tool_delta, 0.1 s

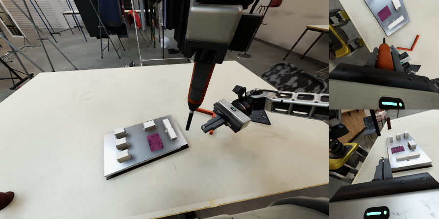R 142 316 215, -88 29 -39, -40 2 92, 2. L 68 127 183, 0 100 0, 45 0 90, 34. Base. Head -8 46. Camera 436, 0 72 69, 100 0 0

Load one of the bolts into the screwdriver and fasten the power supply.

R518497532499508498499 L500500499500500500466
